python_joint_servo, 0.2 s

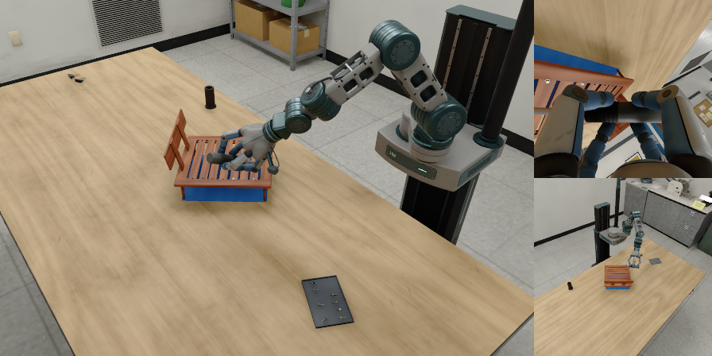R joints -39 66 31 105 22 0 19, 622 -262 951, 39 -63 -67, 39 -54 74, 42, tips 0 -31 156, 30 0 157, 0 30 157, -30 0 156. Torso joints 582. Base. Camera 1289 658 1746, -52 -60 -61, -75 66 0
arm.servo_j([-0.682, 1.158, 0.534, 1.833, 0.390, 0.009, 0.330])
arm.gripper.move(0.042)
arm.move_thumb(0.000, -0.031, 0.156)
arm.move_index(0.030, 0.000, 0.157)
arm.move_middle(0.000, 0.030, 0.157)
arm.move_ring(-0.030, 0.000, 0.156)
torso.move(0.582)
base.move(0.000, 0.000, 0.000)

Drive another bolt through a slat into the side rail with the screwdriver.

arm.servo_j([-0.690, 1.225, 0.528, 1.855, 0.459, -0.111, 0.483])
arm.gripper.move(0.027)
arm.move_thumb(0.001, -0.013, 0.149)
arm.move_index(-0.011, 0.010, 0.131)
arm.move_middle(0.010, -0.012, 0.129)
arm.move_ring(-0.001, 0.011, 0.140)
